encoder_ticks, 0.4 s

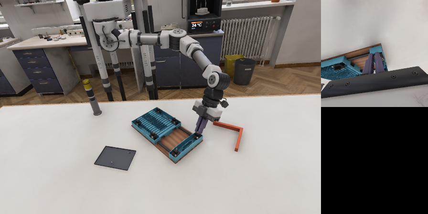R joints -92 88 103 73 64 70 -104, 642 435 48, 26 -32 -91, 77 63 0, 6. Torso joints 630. Base. Camera 1190 343 573, -81 -9 -58, -6 99 -8
1003,3049,3218,2879,2772,2845,870,6,630,0,0,2048

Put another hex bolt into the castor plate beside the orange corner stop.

1002,3049,3218,2879,2773,2844,870,21,630,0,0,2048
